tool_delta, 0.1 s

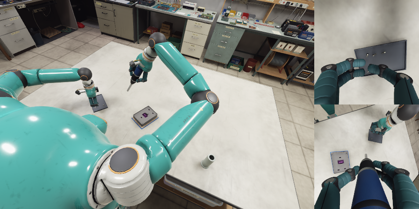R -74 459 597, -41 89 19, -58 -41 70, 27, tips 0 -23 144, 12 21 146, -12 21 146. L -350 722 626, 0 100 0, -28 0 96, 4, tips 0 11 130, 12 -10 131, -12 -10 131. Base. Camera 1530, 6 74 66, 100 -8 0

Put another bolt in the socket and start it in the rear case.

R501500498500500500485t500530486i500476490m500475490 L500500502t500500500i500500500m500499500 B500500500
